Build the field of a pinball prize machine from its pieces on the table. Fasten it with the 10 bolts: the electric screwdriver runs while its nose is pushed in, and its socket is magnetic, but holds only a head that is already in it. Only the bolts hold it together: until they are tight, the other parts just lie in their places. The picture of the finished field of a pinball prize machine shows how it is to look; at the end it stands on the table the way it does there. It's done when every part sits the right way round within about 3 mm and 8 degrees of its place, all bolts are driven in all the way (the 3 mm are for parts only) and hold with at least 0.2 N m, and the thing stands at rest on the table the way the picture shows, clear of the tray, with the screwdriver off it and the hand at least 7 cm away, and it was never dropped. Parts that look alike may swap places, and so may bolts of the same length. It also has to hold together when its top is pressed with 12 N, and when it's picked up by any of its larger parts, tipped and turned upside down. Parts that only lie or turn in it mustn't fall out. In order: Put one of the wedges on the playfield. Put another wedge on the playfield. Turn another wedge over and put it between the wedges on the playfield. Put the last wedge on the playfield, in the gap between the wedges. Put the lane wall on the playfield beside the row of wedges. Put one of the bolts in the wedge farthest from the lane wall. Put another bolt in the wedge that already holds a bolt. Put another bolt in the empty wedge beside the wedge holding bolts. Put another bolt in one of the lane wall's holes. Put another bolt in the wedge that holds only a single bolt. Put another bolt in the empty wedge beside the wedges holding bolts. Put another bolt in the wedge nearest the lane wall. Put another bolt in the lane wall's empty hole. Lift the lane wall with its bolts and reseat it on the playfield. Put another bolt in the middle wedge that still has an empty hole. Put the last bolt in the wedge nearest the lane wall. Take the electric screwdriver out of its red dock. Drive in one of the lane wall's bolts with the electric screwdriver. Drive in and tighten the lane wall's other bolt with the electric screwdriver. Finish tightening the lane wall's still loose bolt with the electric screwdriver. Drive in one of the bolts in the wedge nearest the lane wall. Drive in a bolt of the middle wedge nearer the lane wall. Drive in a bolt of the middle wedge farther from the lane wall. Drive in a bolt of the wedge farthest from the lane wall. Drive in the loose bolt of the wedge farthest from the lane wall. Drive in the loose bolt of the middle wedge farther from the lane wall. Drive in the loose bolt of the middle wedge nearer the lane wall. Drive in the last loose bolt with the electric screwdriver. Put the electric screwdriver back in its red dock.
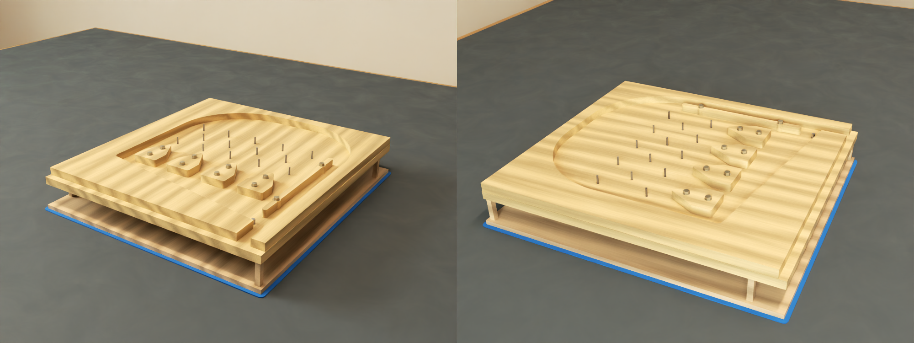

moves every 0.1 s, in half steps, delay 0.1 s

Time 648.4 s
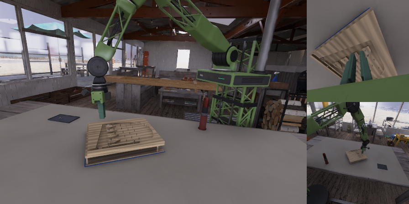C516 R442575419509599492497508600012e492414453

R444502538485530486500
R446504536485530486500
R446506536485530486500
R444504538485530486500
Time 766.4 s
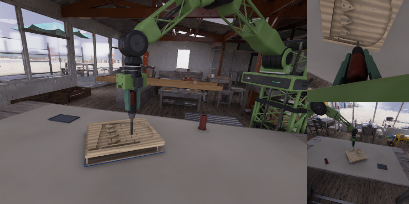C516 R481553390501600499568500574032e566425437

R501518498
R500514500
R500506500
hold
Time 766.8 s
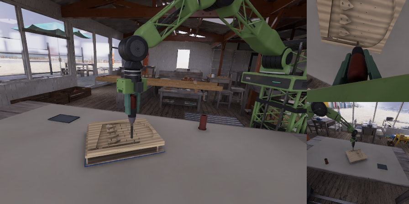C516 R482556390501600499568500574032e566427437

hold
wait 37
R504498498
R507500497
R510500495
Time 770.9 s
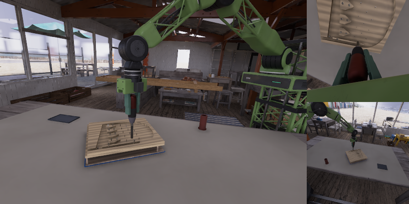C516 R482556390501600499568500574032e566427436

R510500495
R510498495
R508498495
hold
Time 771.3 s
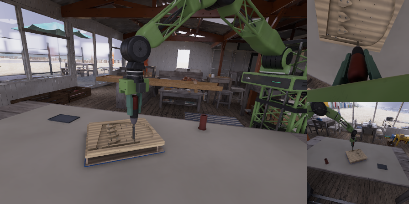C516 R484557389501600499568500574032e567426436

hold
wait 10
R500500500
hold
R500502500
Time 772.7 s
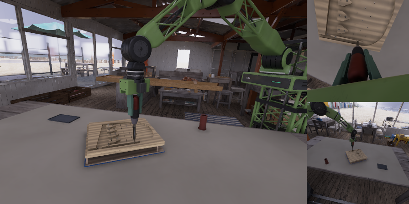C516 R484557389501600499568500574032e567426435

R501502498
R500502500
R500502500
R499500502
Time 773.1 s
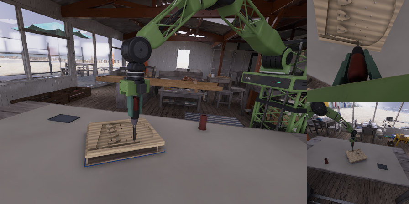C516 R484557389501600499568500574032e567427435

R497500501
R497500501
R500504500
R500506500
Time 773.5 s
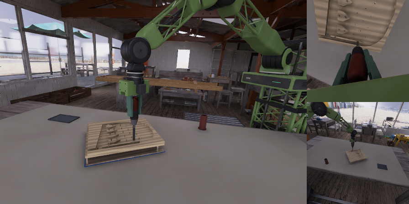C516 R484558389501600499568500574032e566427435

R500510500
R500512500
hold
R500508500
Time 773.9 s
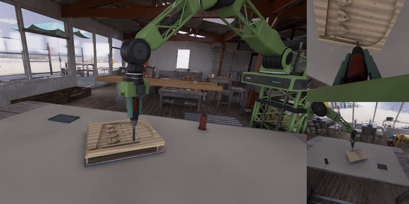C516 R484559389501600499568500574032e566428435

hold
hold
hold
hold
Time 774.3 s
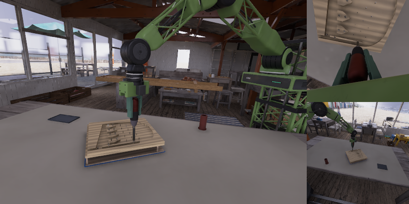C516 R484559389501600499568500574032e566428435

R500508500
hold
hold
hold
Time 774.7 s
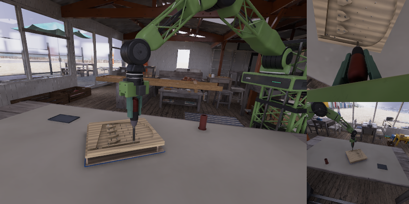C516 R484559389501600499568500574032e566428435

R500508500
hold
hold
hold
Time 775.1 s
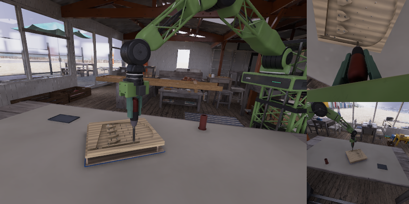C516 R484559389501600499568500574032e566428435

hold
hold
hold
hold
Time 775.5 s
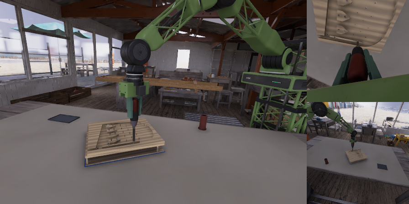C516 R484559389501600499568500574032e566428435

hold
hold
hold
hold
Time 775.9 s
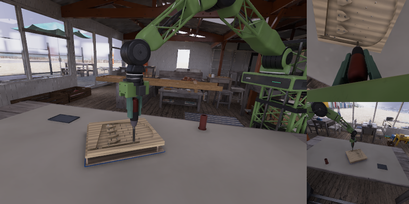C516 R484559389501600499568500574032e566428435

hold
hold
hold
hold
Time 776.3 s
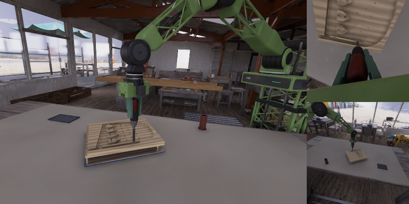C516 R484559389501600499568500574032e566428435

hold
hold
hold
hold
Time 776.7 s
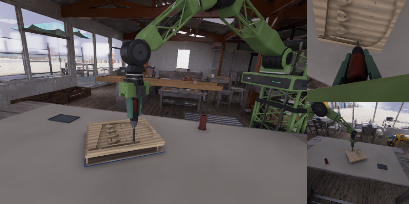C516 R484559389501600499568500574032e566428435

hold
hold
hold
hold
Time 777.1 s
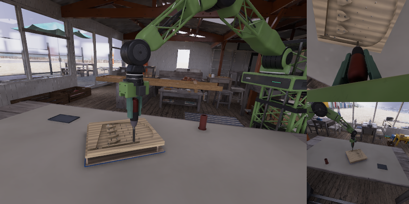C516 R484559389501600499568500574032e566428435

hold
hold
hold
hold
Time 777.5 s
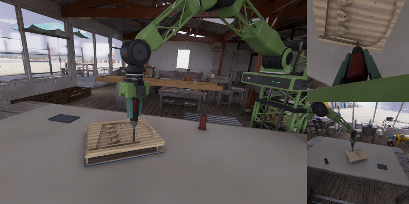C516 R484559389501600499568500574032e566428435

hold
hold
hold
hold
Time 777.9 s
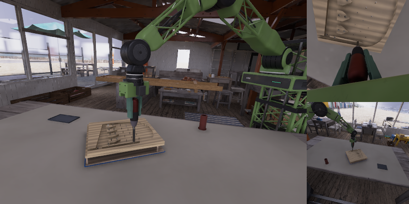C516 R484559389501600499568500574032e566428435

hold
hold
hold
hold
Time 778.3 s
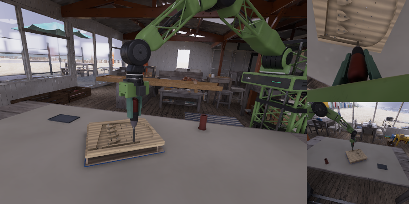C516 R484559389501600499568500574032e566428435

hold
hold
hold
hold
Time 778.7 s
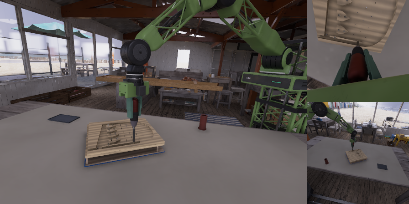C516 R484559389501600499568500574032e566428435

hold
hold
hold
hold
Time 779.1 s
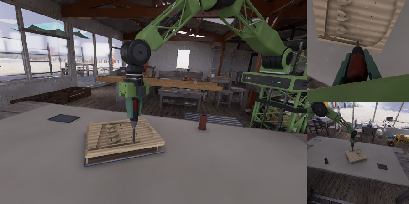C516 R484559389501600499568500574032e566428435

hold
hold
hold
R500500500
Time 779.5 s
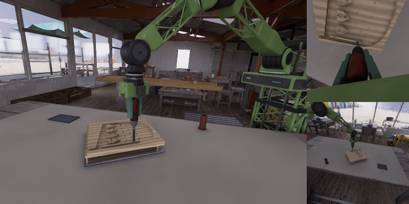C516 R484559389501600499568500574032e566428435

R500494500
R501488498
R498482499
R491482496
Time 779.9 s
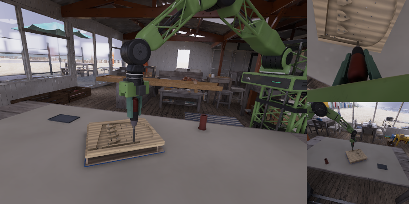C516 R484559389501600499568500574032e566428435

R479492496
R465500492
R454498487
R448498485
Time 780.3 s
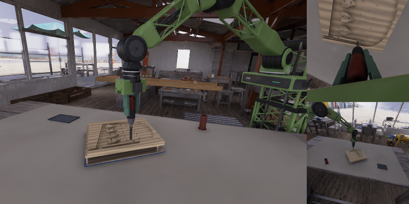C516 R480557388501600499568500574032e565431435

R447500487
R447500487
R449500486
R457502486
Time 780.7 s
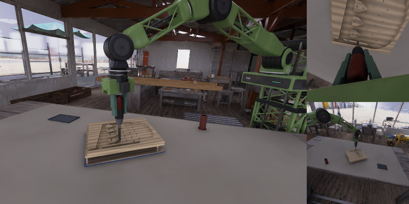C516 R469556385501600499568500574032e561444435

R468502491
R483500496
hold
hold
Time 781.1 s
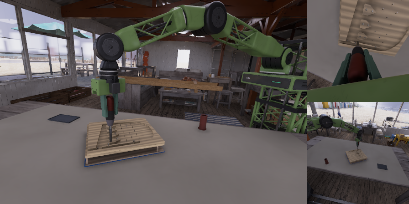C516 R462557383501600499568500574032e558455434

hold
hold
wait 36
R498498499
R498498496
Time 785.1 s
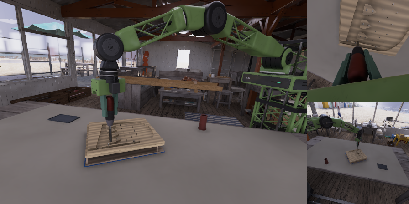C516 R462557383501600499568500574032e558455434

R497498493
R497498493
R495498492
R495498492
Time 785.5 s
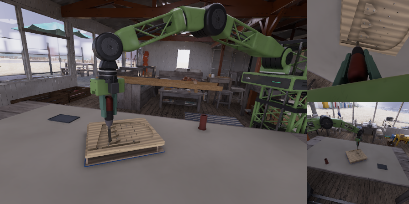C516 R461557381500600499568501574032e558457434

R495500492
R498500496
hold
R500496500
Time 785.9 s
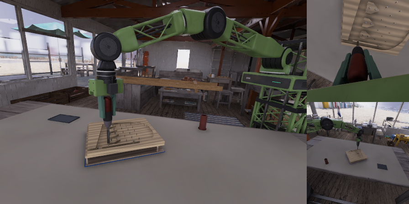C516 R460557380501600499568500574032e558460433

hold
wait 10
R500500500
R500502500
R500504500
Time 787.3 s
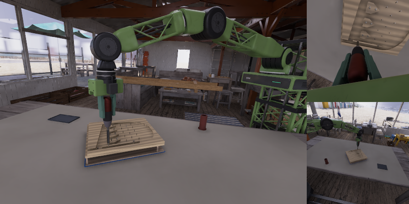C516 R460557380501600499568500574032e558460433

R503502499
R503502499
R501504498
R500504500
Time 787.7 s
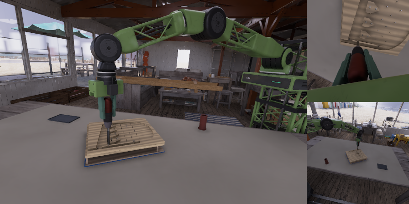C516 R461558380500600499568500574032e558460433

R500508500
R500510500
R500512500
hold
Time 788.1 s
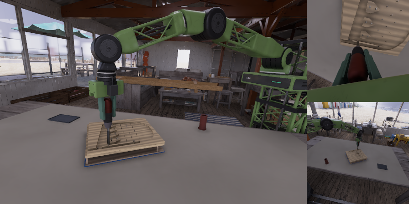C516 R461558380500600499568500574032e558461433

hold
hold
R500510500
hold
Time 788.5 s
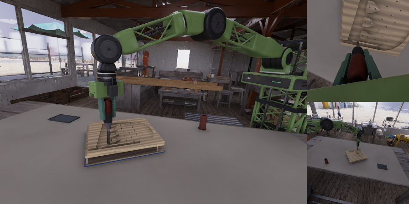C516 R461559380500600499568500574032e558461433

hold
hold
hold
R500510500
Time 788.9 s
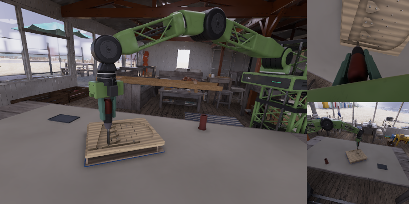C516 R461559380500600499568500574032e558461433

hold
hold
hold
hold
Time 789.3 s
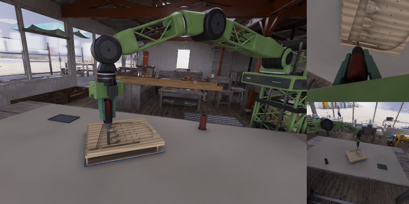C516 R461559380500600499568500574032e558461433

hold
R500510500
hold
hold
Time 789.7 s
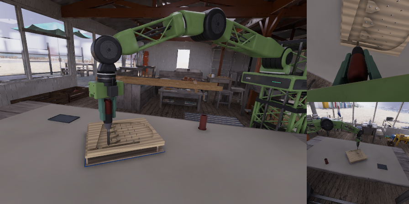C516 R461559380500600499568500574032e558462433

hold
hold
hold
R500510500
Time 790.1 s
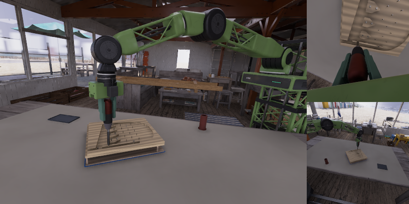C516 R460559380500600499568500574032e558462433

hold
hold
hold
hold
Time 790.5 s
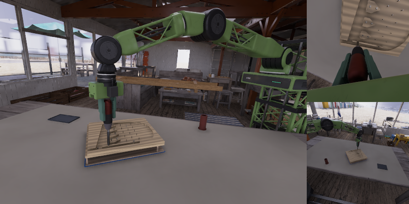C516 R460559380501600499568500574032e558462433

R500510500
hold
hold
hold
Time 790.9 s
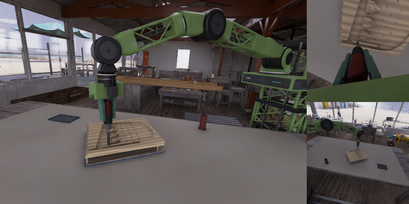C516 R460560380501600499568500574032e558462433

hold
R500510500
hold
hold
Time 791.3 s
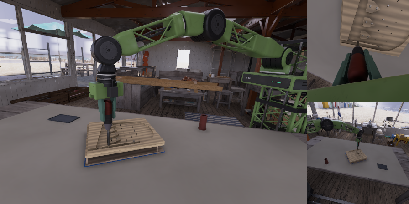C516 R460560380501600499568500574032e558462433

hold
hold
R500510500
hold
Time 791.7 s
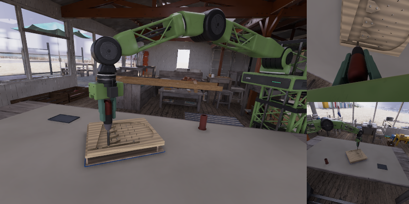C516 R460560380501600499568500574032e558462433

hold
hold
hold
R500510500
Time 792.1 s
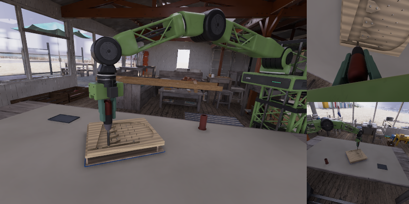C516 R460560380501600499568500574032e558462433

hold
hold
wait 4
R500508500
R500502500
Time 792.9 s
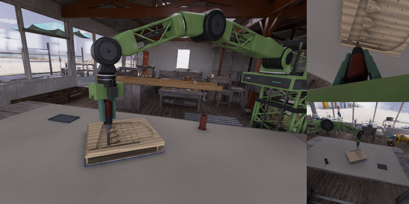C516 R460560380501600499568500574032e558462433

R500494500
R500490500
R500484500
R502480501
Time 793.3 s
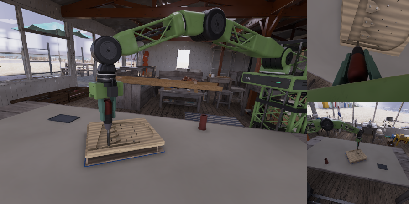C516 R460559380501600499568500574032e558461433

R506482502
R516488505
R527490510
R538492515
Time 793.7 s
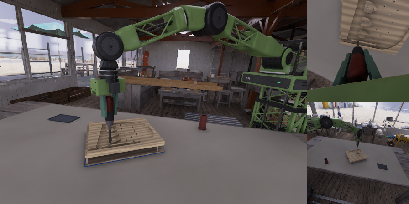C516 R463556381501600499568501574032e559456433

R546496518
R548498517
R548496517
R548496517
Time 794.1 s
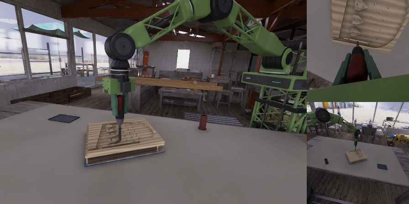C516 R472556384500600499568501574032e562441434

R548498517
R544500517
R535502513
R523504508
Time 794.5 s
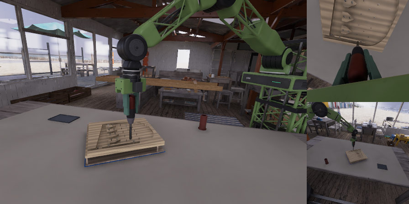C516 R482556388500600499568501574032e566429435

R514504504
hold
hold
hold
hold
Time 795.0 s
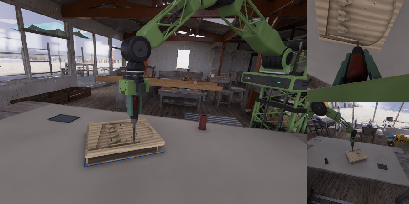C516 R484557388501600499568500574032e567427435

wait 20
R500500500
R499504502
hold
hold
hold
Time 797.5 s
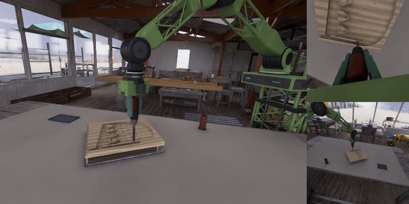C516 R484558389501600499568500574032e566427435

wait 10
R500500500
R500502500
R500502500
R500502500
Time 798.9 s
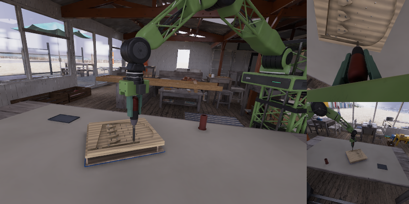C516 R484558389501600499568500574032e566427435

R502502501
R502504501
R500506500
R500510500
